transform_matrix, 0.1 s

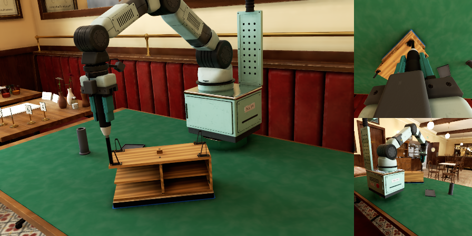R 604 11 288, 0 2 -100, 24 -97 -2, 33. Camera 1178 846 573, -69 -66 -30, -67 74 -8
matrix: 0.971 0.241 -0.002 0.604 0.241 -0.970 0.022 0.011 0.003 -0.022 -1.000 0.288; gripper: 0.033

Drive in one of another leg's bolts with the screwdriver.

matrix: 0.971 0.240 -0.005 0.604 0.240 -0.971 0.019 0.010 0.000 -0.020 -1.000 0.283; gripper: 0.000
